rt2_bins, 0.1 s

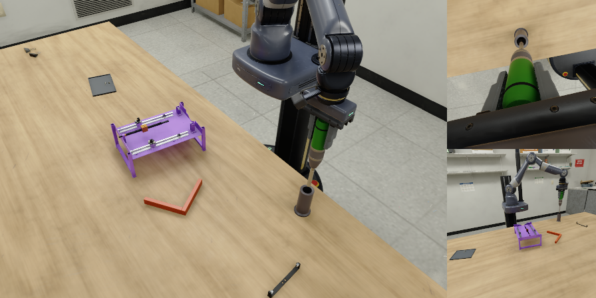R 342 475 277, -2 -1 -100, 8 -100 0, 37. Base. Camera 931 858 842, -45 -59 -67, -79 61 1

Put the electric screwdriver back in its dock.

0 128 128 125 128 128 128 255 128 128 128
